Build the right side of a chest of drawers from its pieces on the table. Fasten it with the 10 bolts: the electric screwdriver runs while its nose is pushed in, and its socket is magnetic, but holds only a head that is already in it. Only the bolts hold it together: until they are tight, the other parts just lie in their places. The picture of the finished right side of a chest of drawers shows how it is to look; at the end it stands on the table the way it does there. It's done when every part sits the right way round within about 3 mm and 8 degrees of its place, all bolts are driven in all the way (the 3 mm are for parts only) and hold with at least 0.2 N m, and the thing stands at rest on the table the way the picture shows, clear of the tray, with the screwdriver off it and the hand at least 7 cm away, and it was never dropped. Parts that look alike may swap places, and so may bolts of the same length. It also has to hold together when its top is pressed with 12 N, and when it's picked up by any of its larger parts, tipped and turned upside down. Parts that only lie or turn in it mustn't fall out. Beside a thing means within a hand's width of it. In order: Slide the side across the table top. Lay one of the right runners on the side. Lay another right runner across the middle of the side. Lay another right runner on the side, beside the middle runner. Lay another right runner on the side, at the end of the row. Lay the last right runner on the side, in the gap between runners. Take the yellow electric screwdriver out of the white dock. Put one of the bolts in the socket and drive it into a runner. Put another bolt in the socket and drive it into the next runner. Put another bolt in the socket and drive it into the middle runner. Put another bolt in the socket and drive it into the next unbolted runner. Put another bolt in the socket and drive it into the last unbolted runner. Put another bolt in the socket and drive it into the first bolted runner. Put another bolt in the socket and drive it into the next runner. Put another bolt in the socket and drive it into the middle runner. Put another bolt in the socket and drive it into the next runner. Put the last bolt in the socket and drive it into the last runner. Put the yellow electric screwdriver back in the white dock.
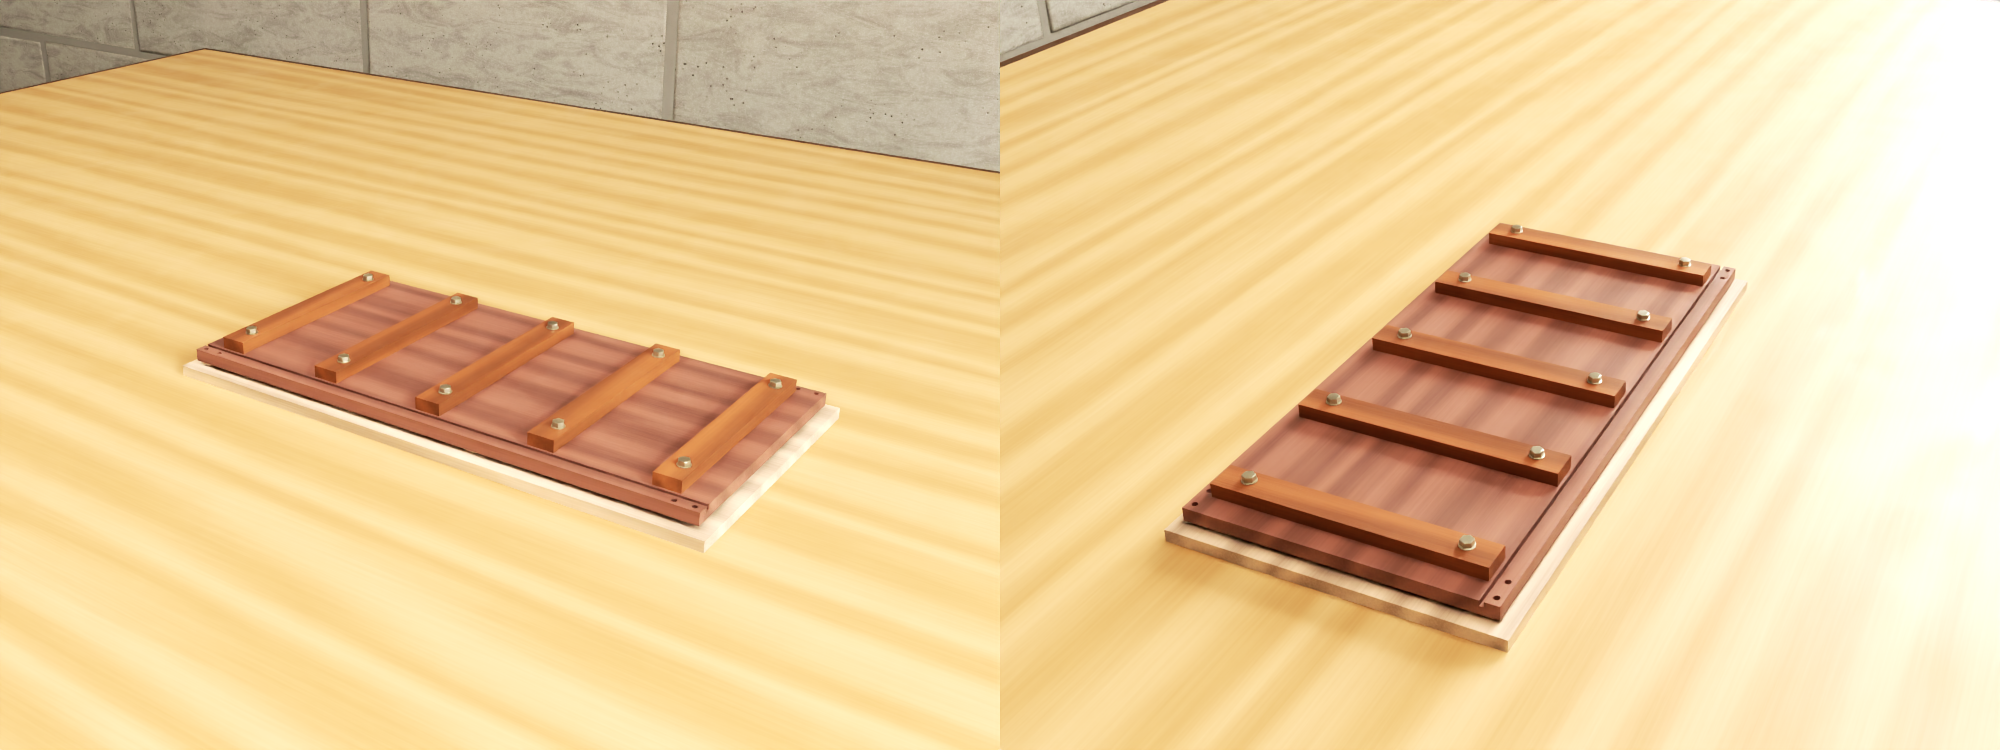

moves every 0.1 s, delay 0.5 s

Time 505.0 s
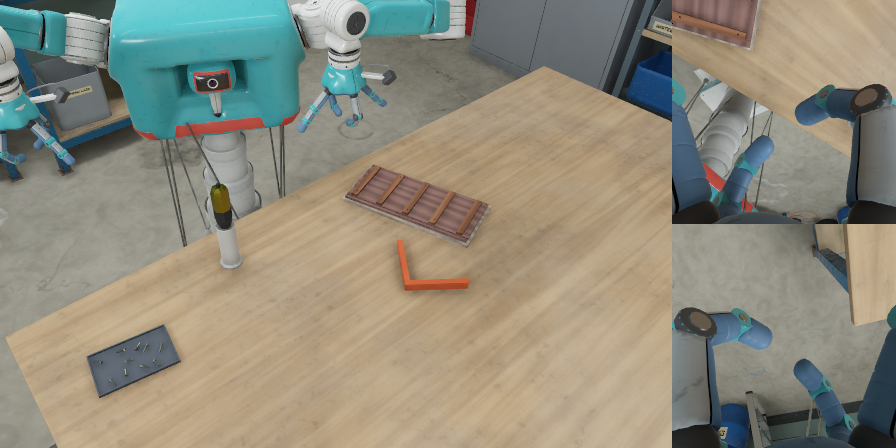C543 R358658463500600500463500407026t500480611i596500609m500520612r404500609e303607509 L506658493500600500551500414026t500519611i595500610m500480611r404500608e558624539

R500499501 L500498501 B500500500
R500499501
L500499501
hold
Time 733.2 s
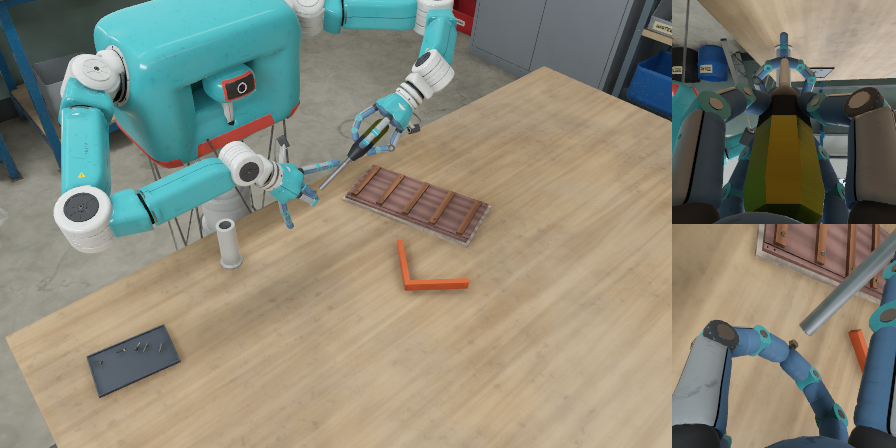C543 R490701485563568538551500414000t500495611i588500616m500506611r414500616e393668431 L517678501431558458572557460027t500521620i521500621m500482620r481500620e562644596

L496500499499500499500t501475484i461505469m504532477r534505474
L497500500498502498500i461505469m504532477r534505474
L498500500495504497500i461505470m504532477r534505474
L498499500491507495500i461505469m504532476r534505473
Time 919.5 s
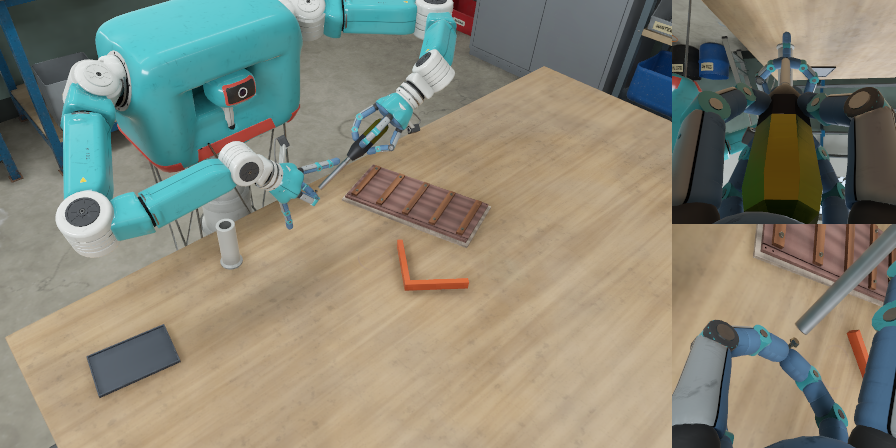C543 R490700485563568538551500414000t500495611i589500615m500506611r411500615e393671430 L517678502430558458571558460027t500521620i521500621m500482620r481500620e562647596

L497499499490508494500i463505471m499533475r536505471
L496500499496503498500i463505471m499533475r536505471
L496500499i463505471m499533475r536505471
L496500499i463505471m499533475r536505471
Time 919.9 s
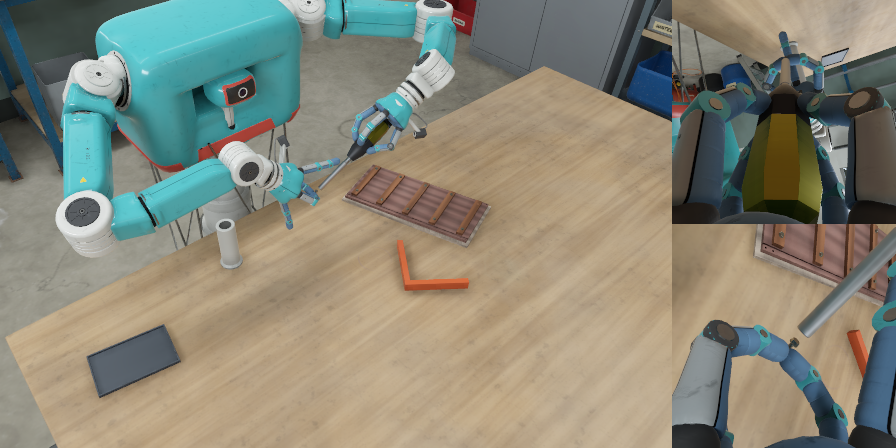C543 R490700485563568538551500414000t500495611i589500615m500506611r411500615e393671430 L517678502430558458566530431027t500521620i521500621m500481620r481500620e562651596

L497500499498501499500i463505471m499533475r536505471
L498500500495504497500i463505471m499533475r536505471
L498499501492507495500i463505471m499533475r536505471
L499498501491508495500i463505472m499533475r536505472
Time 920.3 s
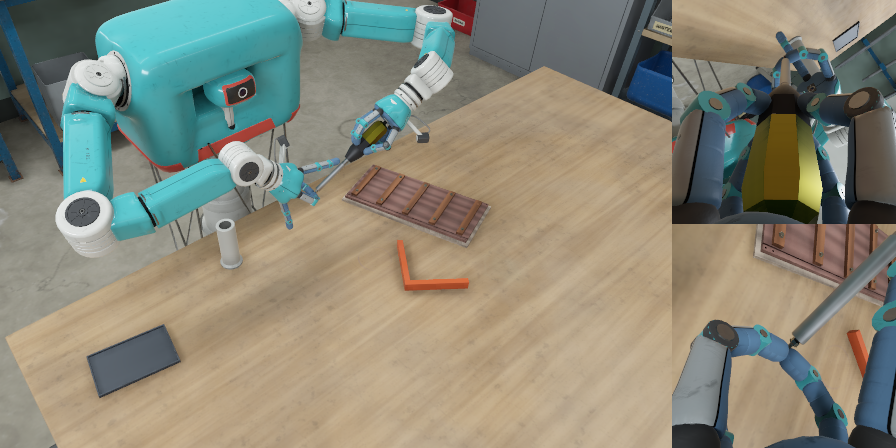C543 R490700485563568538551500414000t500494611i589500615m500505611r411500615e393671430 L516678501430558459556510418027t500521620i521500621m500481620r481500620e562654595

L499498501495504498500i463505472m499533475r536505472
L499498500502497502500i463505471m499533474r536505471
L499498501509492505500i463505471m499533474r536505471
L499497501514489508500i463505471m499533474r536505471
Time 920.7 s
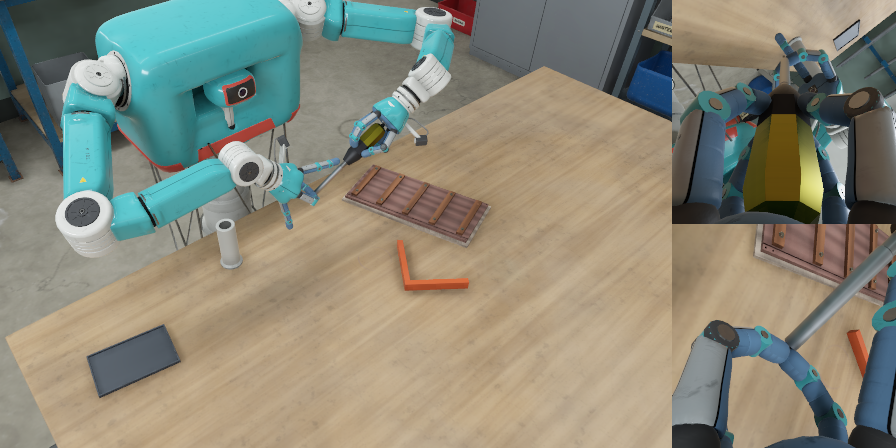C543 R490700485563568538551500414000t500495610i589500615m500504610r411500615e393671430 L515679500430558458554506416027t500521620i521500621m500481620r481500620e562655594

L499497501515488509500i463505472m499533475r536505472
L499497501514488509500i463505472m499533475r536505472
L499497501507494504500i463505471m499533474r536505471
L500497501497502498500i463505471m499533474r536505471
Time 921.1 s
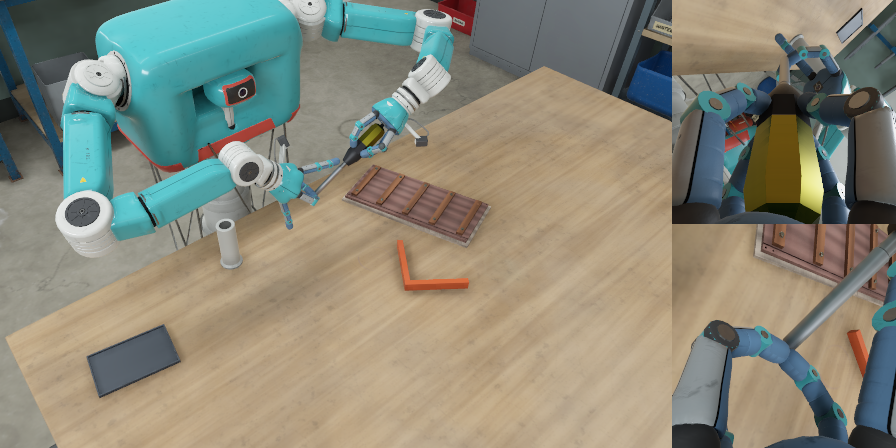C543 R490700485563568538551500414000t500495610i589500615m500504610r411500615e393671430 L515680500429557458550499414027t500521620i521500621m500481620r481500620e562656594

L500498501490509494500i463505471m499533474r536505471
L499498500486512492500i463505472m499533475r536505472
L499498500486511492500i463505472m499533475r536505472
L499498501489508494500i463505472m499533475r536505472
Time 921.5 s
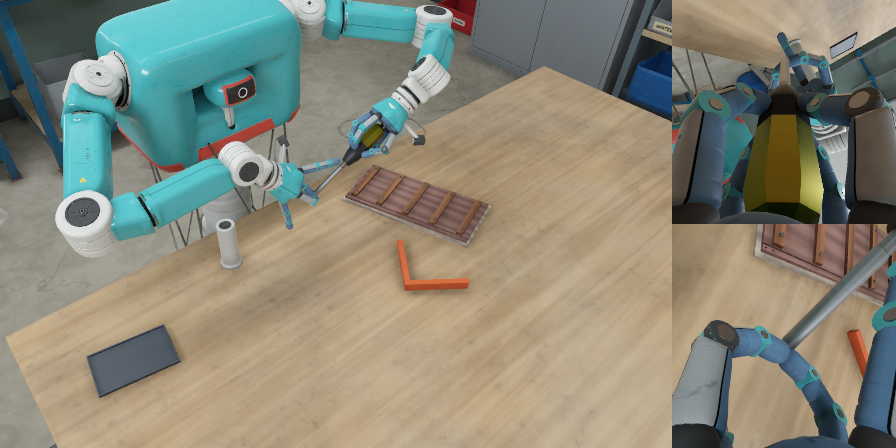C543 R490700485563568538551500414000t500495610i589500615m500504610r411500615e393671430 L514680500430557458563523425027t500521620i521500621m500481620r481500620e562653594

L499497501494505497500i463505471m499533474r536505471
Li463505471m499533474r536505471
Li463505471m499533474r536505471
L500498501499500500500i463505472m499533475r536505472
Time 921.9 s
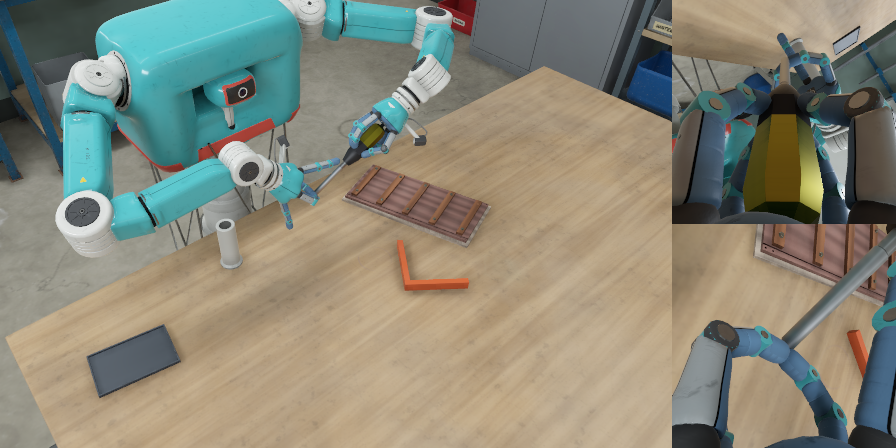C543 R490700485563568538551500414000t500495610i589500615m500504610r411500615e393671430 L515680500430558459557510418027t500521620i521500621m500481620r481500620e562654594

Li463505472m499533475r536505472
Li463505471m499533474r536505471
L499497500i463505471m499533474r536505471
Li463505471m499533474r536505471
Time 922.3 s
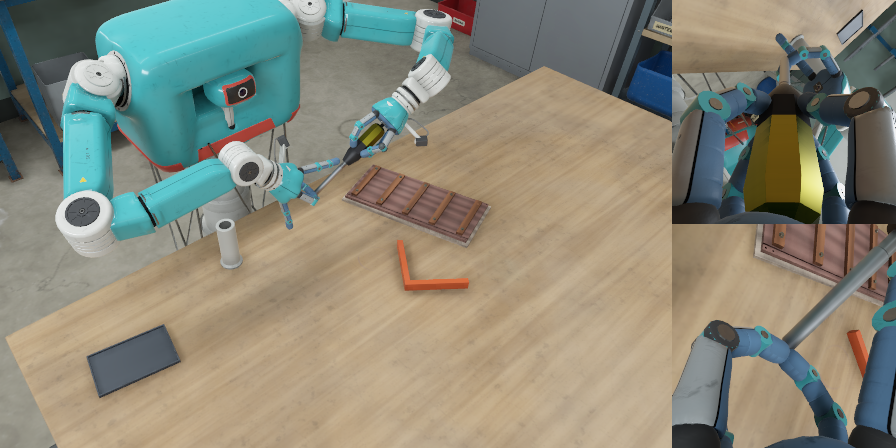C543 R490700485563568538551500414000t500495610i589500615m500504610r411500615e393671430 L514680500429558459550499413027t500521620i521500621m500481620r481500620e562656594

Li463505472m499533475r536505472
Li463505472m499533475r536505471
Li463505472m499533475r536505471
Li463505471m499533474r536505471
Li463505471m499533474r536505471
Li463505472m499533475r536505472
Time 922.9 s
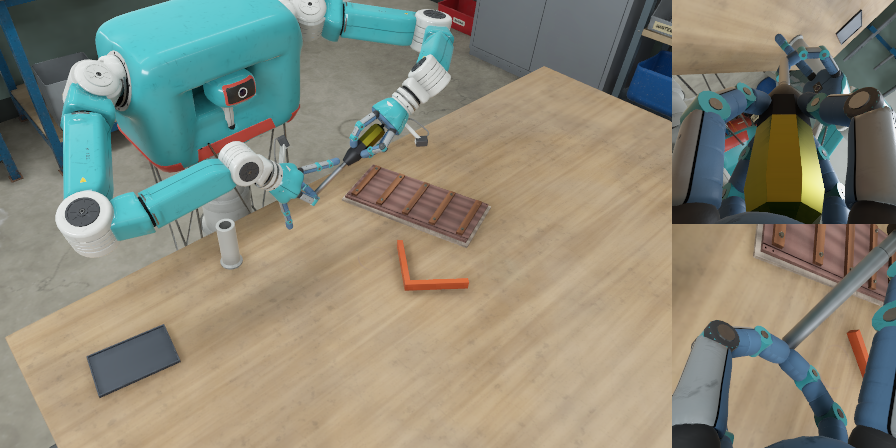C543 R490700485563568538551500414000t500495610i589500615m500504610r411500615e393671430 L515680500429557458550498413027t500521620i521500621m500481620r481500620e562656594

Li463505472m499533475r536505471
Li463505472m499533475r536505471
Li463505472m499533475r536505471
L500496502i463505471m499533474r536505471
L502495503i463505471m499533474r536505471
L503494503i463505472m499533475r536505471
L504494503i463505472m499533475r536505471
L505493504i463505472m499533475r536505471
L506493505i463505472m499533475r536505471
L506494505i463505471m499533474r536505471
L504495504i463505471m499533474r536505471
Li463505471m499533474r536505471
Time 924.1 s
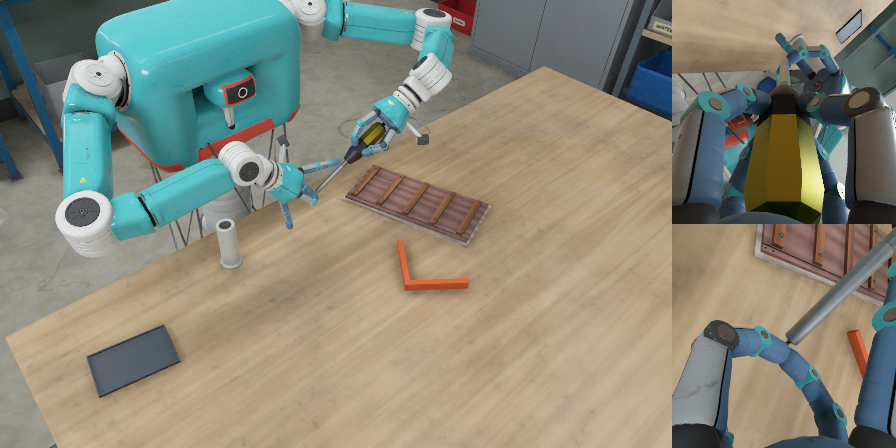C543 R490700485563568538551500414000t500495610i589500615m500504610r411500615e393671430 L515679501430557458550498413027t500521620i521500621m500481620r481500620e562655595

Li463505472m499533475r536505472
Li463505472m499533475r536505472
Li463505471m499533474r536505471
Li463505471m499533474r536505471
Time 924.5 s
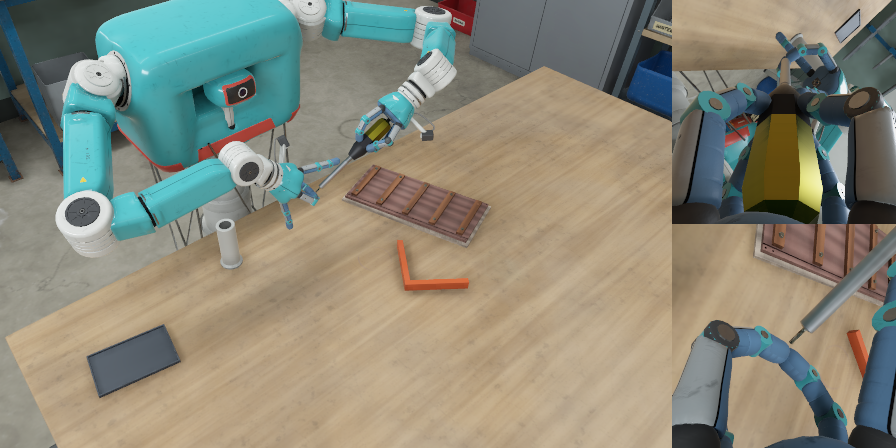C543 R490700485563568538551500414000t500495610i589500615m500504610r411500615e393671430 L518677502429557458550498413027t500521620i521500621m500481620r481500620e562654596

Li463505471m499533474r536505471
Li463505472m499533475r536505472
Li463505472m499533475r536505472
Li463505471m499533474r536505471
Li463505471m499533474r536505471
Li463505471m499533474r536505471
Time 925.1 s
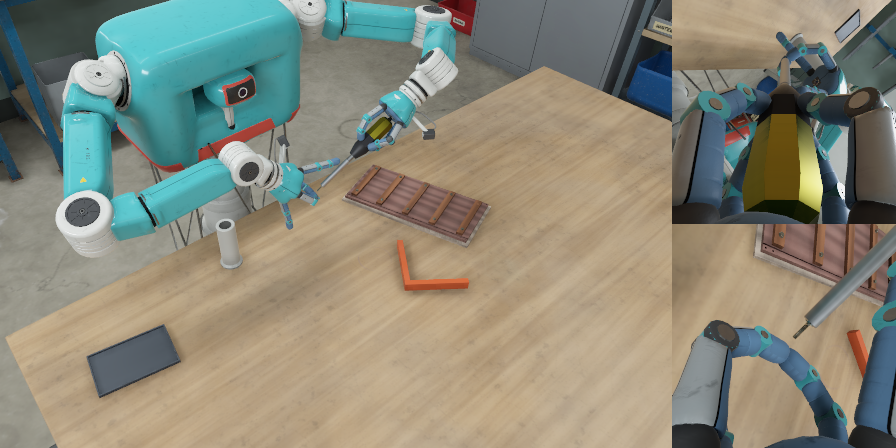C543 R490700485563568538551500414000t500495610i589500615m500504610r411500615e393671430 L518677503429557458550498413027t500521620i521500621m500482620r481500620e562654597

Li463505472m499533475r536505472
Li463505472m499533475r536505472
Li463505471m499533474r536505471
Li463505471m499533474r536505471
Li463505471m499533474r536505471
Li463505472m499533475r536505472
Li463505472m499533475r536505472
Li463505471m499533474r536505471
Li463505471m499533474r536505471
Li463505471m499533474r536505471
Li463505471m499533474r536505471
Li463505471m499533474r536505471
Li463505471m499533474r536505471
Li463505471m499533474r536505471
L500497501i463505471m499533474r536505471
R498496499 L502497502i463505471m499533474r536505471
R495491498i502500498r498500498 L505497504i463505471m499533474r536505471
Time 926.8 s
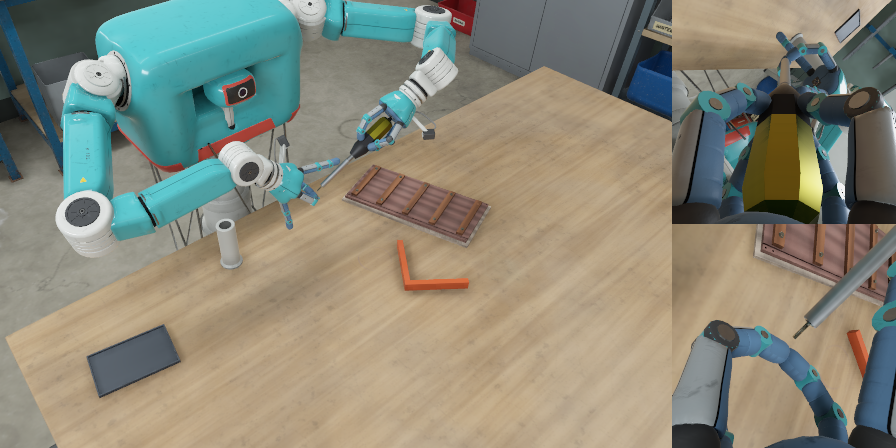C543 R490700485563568538551500414000t500495610i589500615m500504610r411500615e393671430 L518677503429557458550498413027t500521620i521500621m500482620r481500620e562654597

R491482496500500501500t500499500i503500498m500500499r497500498 L512497506501500499500i463505471m499533474r536505471
R488472494t500498500i506500495m500501500r494500495 L520497508503499497500i463505471m499533474r536505471
R488464492499501502500t500490501m500510501 L527495506505498494500i463505471m499533474r536505471
R489458490499501503500t500482501i506500495m500519501r494500495 L531494503507498492500i463505471m499533474r536505471
R487458488499501505500t500478502i503500497m500523501r497500497 L534492500509498490500i463505471m499533474r536505471
R483463485499502506500t500484501i503500497r497500497 L536492498511497488500i463505471m499533474r536505471
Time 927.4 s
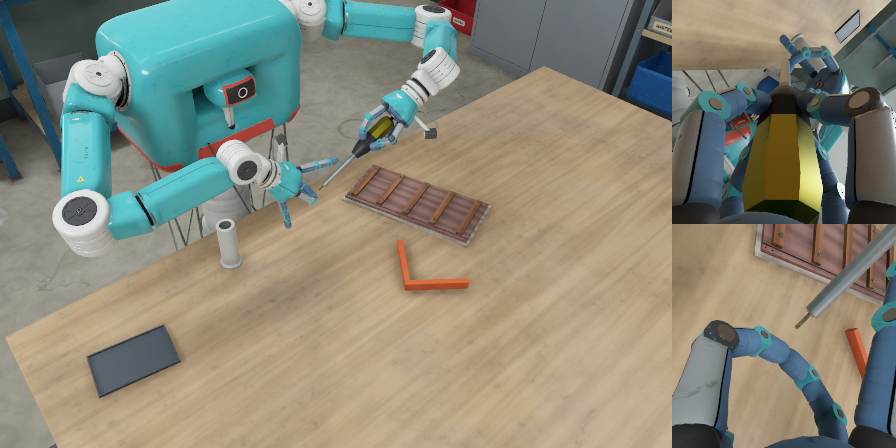C543 R489698484563568538551500414000t500495610i589500615m500504610r411500615e393670430 L520677504429557459550498413027t500521620i521500621m500481620r481500620e562654598

R477473481498503509500i502500498r498500498 L536491497512496486500i463505471m499533474r536505471
R471483477497504512500 L534491497512496486500i463505471m499533474r536505471
R467490473497505513500 L534492497511496487500i463505471m499533474r536505471
R464495470497506514500t500500499 L534493497511495486500i463505471m499533474r536505471
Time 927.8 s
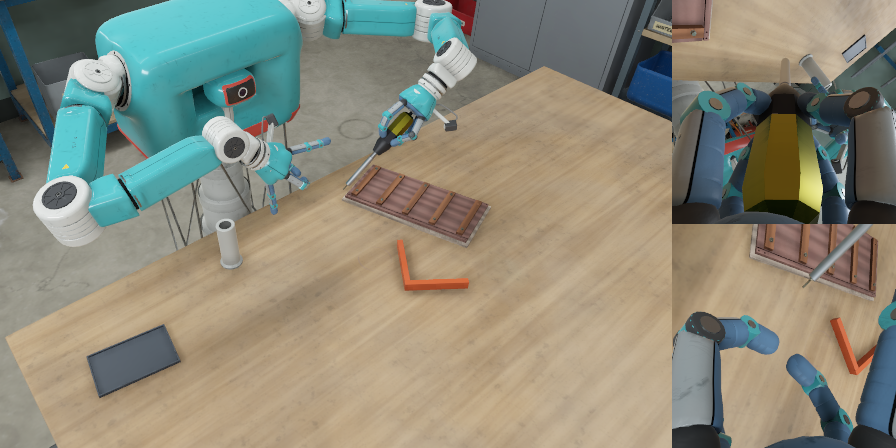C543 R484683480561571536550501414020t500482611i594500611m500516611r406500611e390660427 L533676505436567462552501414027t500521620i521500621m500482620r481500620e562650598

R463498469496506514500e472480501 L534493497510495486500i463505471m499533474r536505471
R463499469495506514500 L535492497510496486500i463505471m499533474r536505471
R463500469495507514500 L536493497510496486500i463505471m499533474r536505471
R463501469495507514500 L536492496510495485500i463505471m499533474r536505471
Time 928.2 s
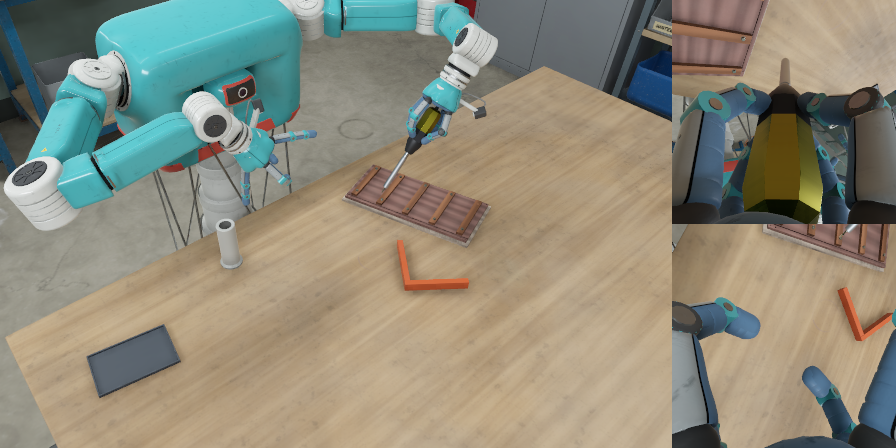C543 R474674471552580531545505411046t500470612i596500609m500529611r404500609e383648425 L549674504453584472557505418027t500521620i521500621m500482620r481500620e562642591

R463503470495507514500 L534493496509495485500i463505471m499533474r536505471
R464505470494507514500 L532494497508496486500i463505472m499533475r536505471
R464507470494507514500 L527499498507496488500i463505472m499533475r536505471
R464508470494507513500 L520505499505497491500i463505471m499533474r536505471
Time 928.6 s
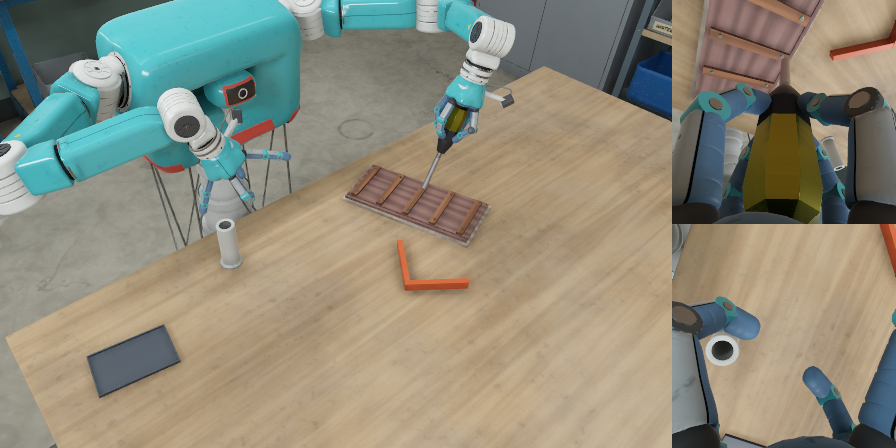C543 R460674459539589523537508407046t500470611i596500609m500529611r404500609e371640425 L562672503470594482563506422027t500521620i521500621m500482620r481500620e561637582

R467507473494506512500 L511509500503498494500i463505471m499533474r536505471
R472506476494506510500e488493504 L505512501i463505472m499533475r536505471
R480504482495505508500 L500510501i463505472m499533475r536505471
R487503489497503505500 L499506500i463505471m499533475r536505471
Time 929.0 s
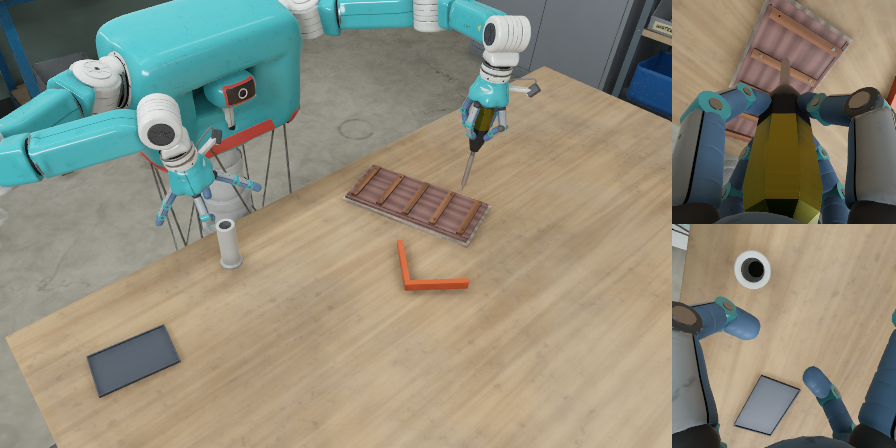C543 R442676443519598511524506403046t500470611i596500609m500529611r404500609e362636427 L580670501493600496569502428026t500521620i521500621m500482620r481500620e558631572

R492503495 L499504501i463505471m499533475r536505471
R497500498499500501500 Li463505472m499533475r536505471
L499496501500500499500i463505472m499533475r536505471
Li463505472m499533475r536505471
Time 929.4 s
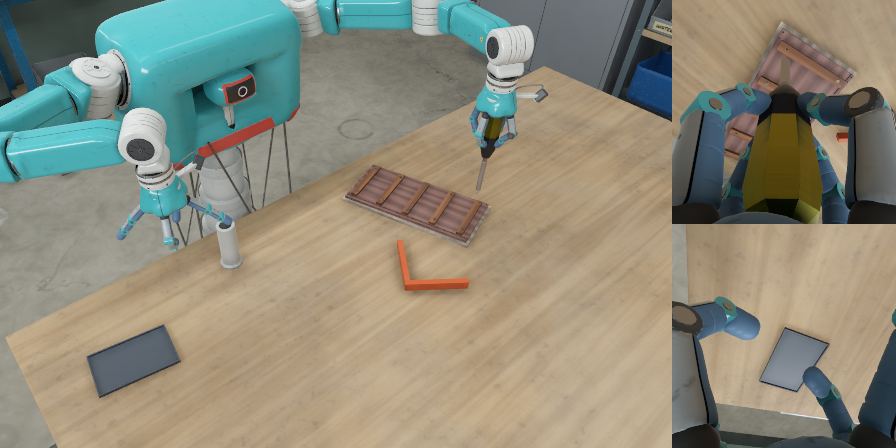C543 R428679431504600502514502401046t500470611i596500609m500529611r404500609e355634429 L584675501500600500571500430026t500521620i521500621m500482620r481500620e557632568

Li463505471m499533475r536505471
Li463505471m499533475r536505471
Li463505472m499533475r536505471
R499498501 Li463505472m499533475r536505471
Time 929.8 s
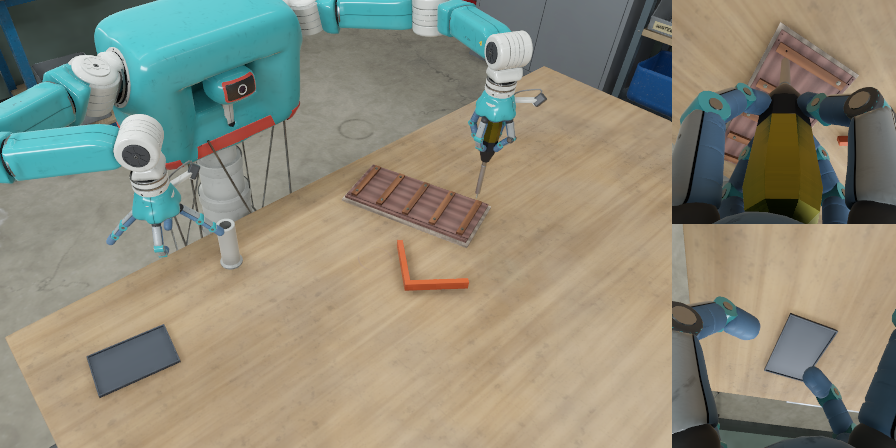C543 R425680429500600500512500401046t500470611i596500609m500529611r404500609e353633430 L584677501500600500571500430026t500521620i521500621m500482620r481500620e557632569

Li463505472m499533475r536505471
Li463505471m499533475r536505471
Li463505471m499533475r536505471
Li463505472m499533475r536505471
Li463505472m499533475r536505471
Li463505472m499533475r536505471
Li463505471m499533475r536505471
Li463505471m499533475r536505471
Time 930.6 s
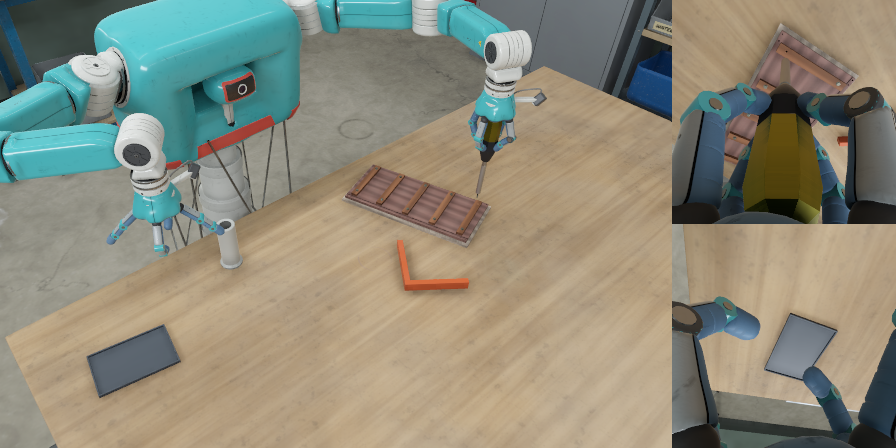C543 R426680429500600500512500401046t500470611i596500609m500529611r404500609e354633430 L584677501500600500571499430026t500521620i521500621m500482620r481500620e557632569

Li463505472m499533475r536505471
Li463505472m499533475r536505471
Li463505472m499533475r536505471
Li463505471m499533475r536505471
Li463505471m499533475r536505471
L500500501i463505472m499533475r536505471
L502503501i463505472m499533475r536505471
L503506501i463505472m499533475r536505471
L502506500i463505471m499533475r536505471
L501504500i463505471m499533475r536505471
L500501501i463505472m499533475r536505471
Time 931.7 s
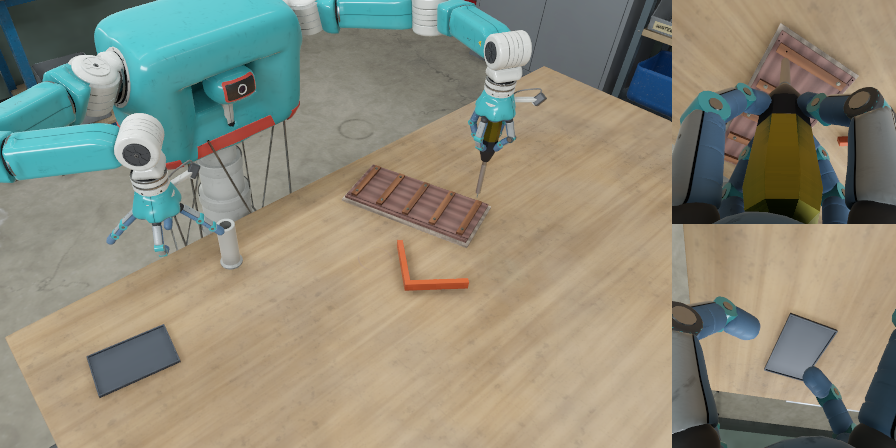C543 R426680429500600500512500401046t500470611i596500609m500529611r404500609e354633430 L584677501500600500571499430026t500521620i521500621m500482620r481500620e557632569

Li463505472m499533475r536505471
Li463505472m499533475r536505471
Li463505471m499533475r536505471
Li463505471m499533475r536505471
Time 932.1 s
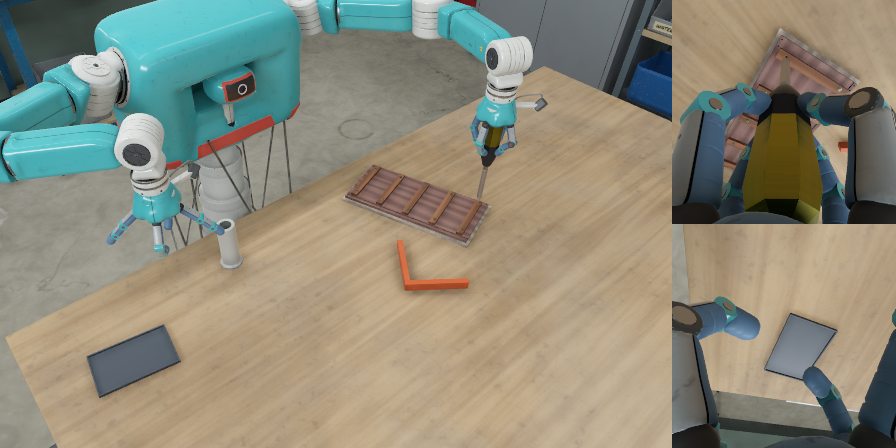C543 R426680429500600500512500401046t500470611i596500609m500529611r404500609e354633430 L585680501500600500571499430026t500521620i521500621m500482620r481500620e557633568

Li463505472m499533475r536505471
Li463505472m499533475r536505471
Li463505472m499533475r536505471
Li463505471m499533475r536505471
Li463505471m499533475r536505471
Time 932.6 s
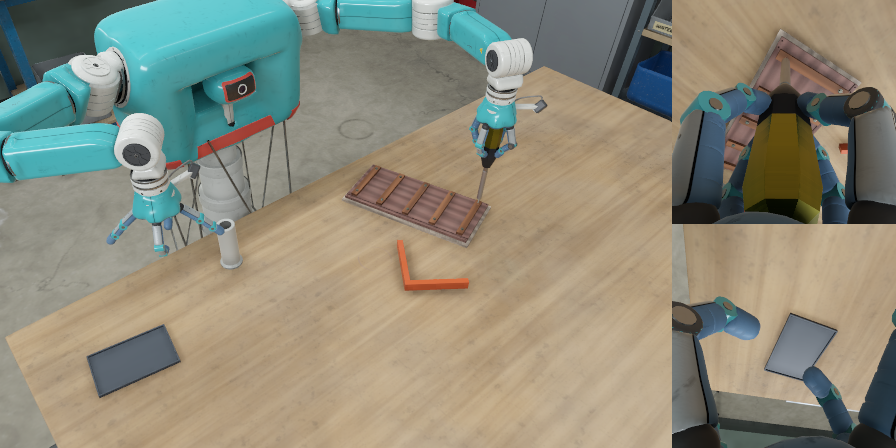C543 R426680429500600500512500401046t500470611i596500609m500529611r404500609e354633430 L586681501500600500571500430026t500521620i521500621m500482620r481500620e557634568

Li463505472m499533475r536505471
Li463505472m499533475r536505471
Li463505472m499533475r536505471
Li463505471m499533475r536505471
L499498500i463505471m499533475r536505471
L499499500i463505472m499533475r536505471
L499500500i463505472m499533475r536505471
L499500500i463505472m499533475r536505471
L499500501i463505471m499533475r536505471
L499500501i463505471m499533475r536505471
L499501501i463505472m499533475r536505471
L499502501i463505472m499533475r536505471
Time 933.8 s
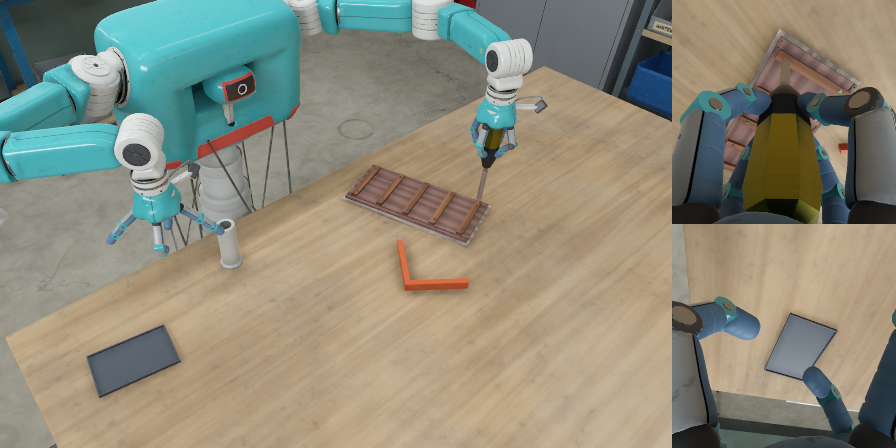C543 R426680429500600500512500401046t500470611i596500609m500529611r404500609e354633430 L586681501500600500571499430026t500521620i521500621m500482620r481500620e557634568

Li463505472m499533475r536505471
Li463505472m499533475r536505471
Li463505472m499533475r536505471
Li463505471m499533475r536505471
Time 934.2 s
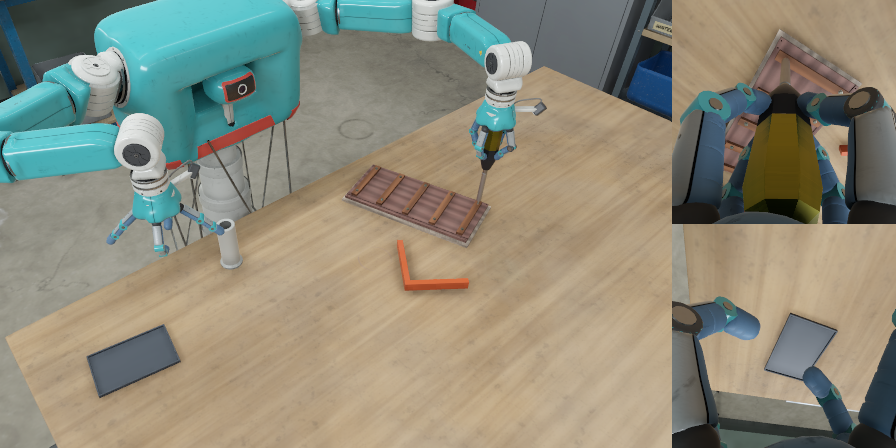C543 R426680429500600500512500401046t500470611i596500609m500529611r404500609e354633430 L586683501500600500571500430026t500521620i521500621m500482620r481500620e558635568

Li463505471m499533475r536505471
Li463505472m499533475r536505471
Li463505472m499533475r536505471
Li463505472m499533475r536505471
Li463505472m499533475r536505471
Li463505472m499533475r536505471
Li463505472m499533475r536505471
Li463505472m499533475r536505471
L500498500t500482490i466506476m499529479r532506477
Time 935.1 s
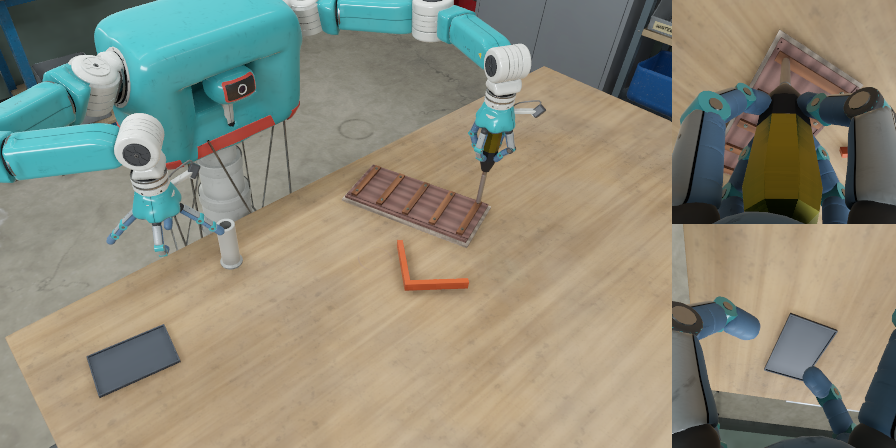C543 R426680429500600500512500401046t500470611i596500609m500529611r404500609e354633430 L586684501500600500571499430026t500521620i521500621m500482620r481500620e558635568

L500501500t500488495i473507484m498522487r525506485
L499503501t500493497i480507489m498515492r519507490
L499505501t500496499i484507493m498511495r515507493
L500506501t500498499i488506495m498508496r512506495
Lt500499500i490505496m498507497r509505496
Lt500499500i492504497m498505498r508504497
L499504501t500498500i493504498m498504499r507504498
L499505501i493504498m498504499r506504498
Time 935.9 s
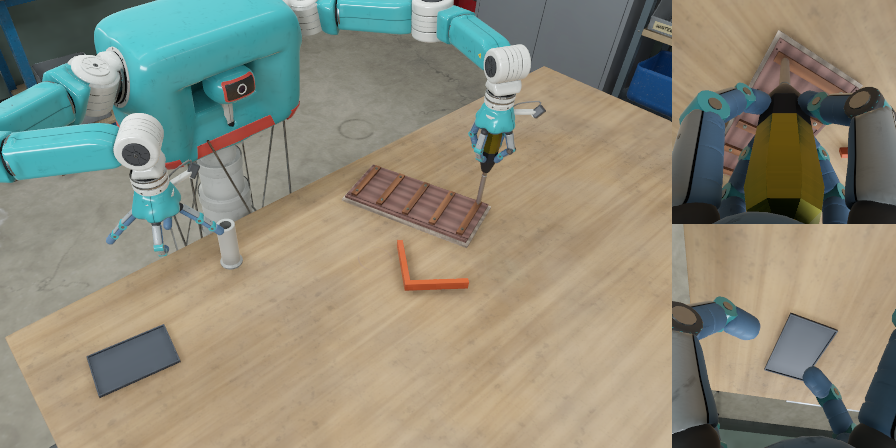C543 R425680429500600500512500401046t500470611i596500609m500529611r404500609e354633430 L585684501501600499571499430028t500522621i522500622m500481620r481500621e558635568

Lt500499499i494504498m498503499r505504498
Li494503498m498503499r505503498
Lt500499500i495503499m498503499r505503499
Lt500499500i495503498m498503499r506503498
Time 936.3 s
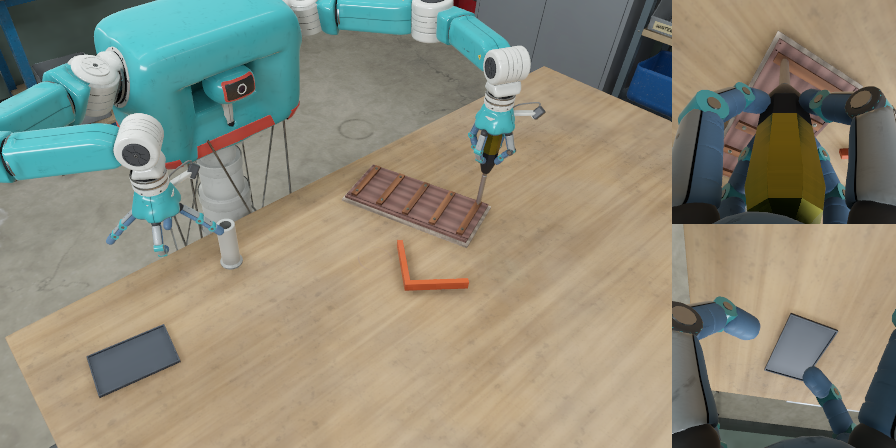C543 R425680429500600500512500401046t500470611i596500609m500529611r404500609e354633430 L586685501501600499571499430030t500524622i522500622m500481620r480500621e558636568

Li495503498m498503499r506503498
Li495503499m498502500r506503499
L500504501i495503499m498502500r505503499
Lt500493497i485504494m498512494r514504494
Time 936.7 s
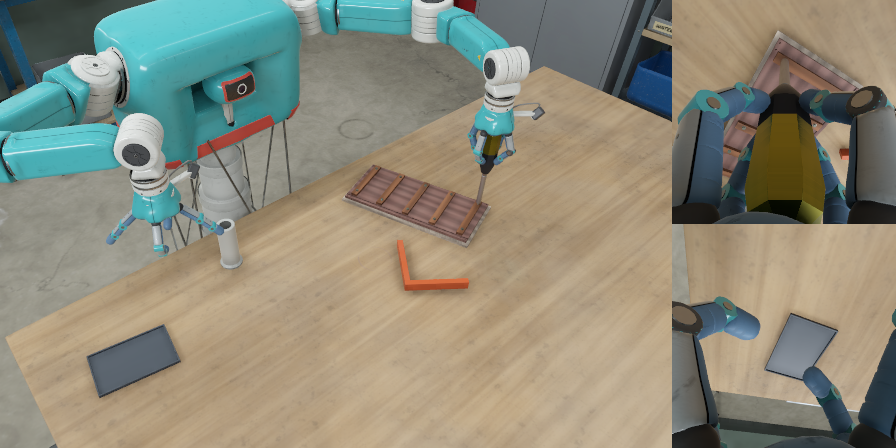C543 R425680429500600500512500401046t500470611i596500609m500529611r404500609e354633430 L585685501501600499571499430030t500524621i522500622m500480621r480500621e558636568

L500505502t500483491i471503483m498527483r527503483
Lt500475485i461503471m499535472r537503471
L500504501i462503471m499535473r536503472
Li462503472m499534474r536503473
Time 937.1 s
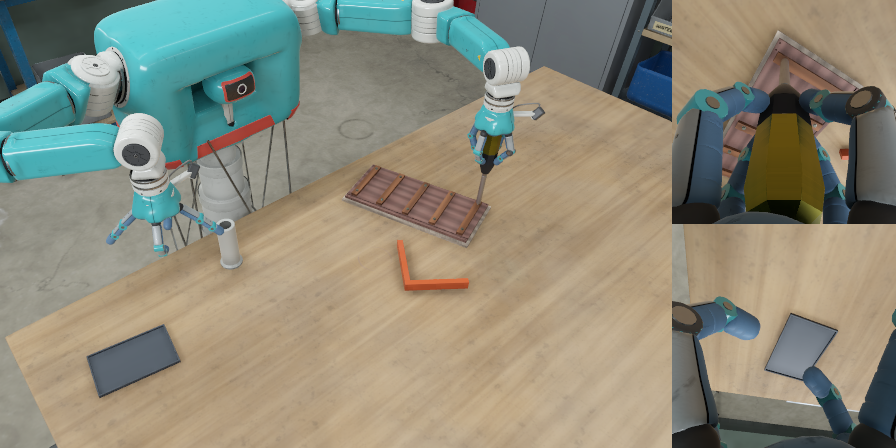C543 R425680429500600500512500401046t500470611i596500609m500529611r404500609e354633430 L585685501501600499571499430030t500524621i523500622m500480621r480500621e558636568

Li463503472m499534474r536503473
Li463503472m499534474r536503473
Li463503473m499534475r536503473
L500504501i463503473m499534475r536503473
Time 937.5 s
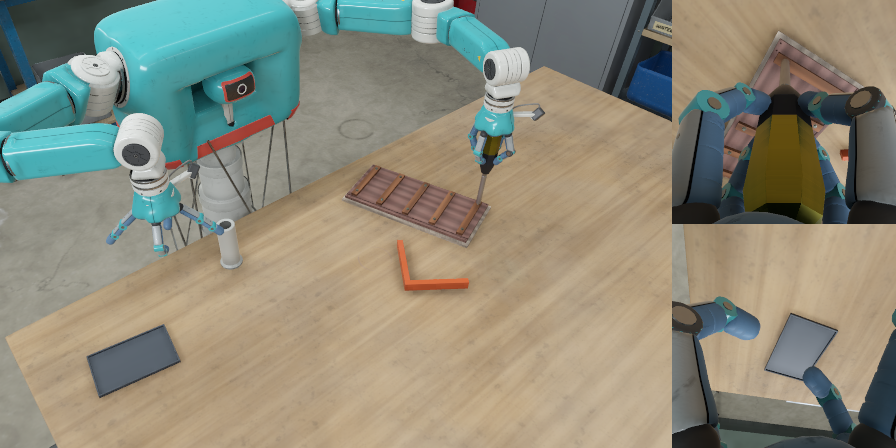C543 R425680429500600500512500401046t500470611i596500609m500529611r404500609e354633430 L585686501501600499571499430027t500522620i521500621m500482620r481500620e558636568

Li463503473m499534475r536503473
L499505501i463503473m499534475r536503473
Li463503473m499534475r536503473
Li463503473m499534475r536503473
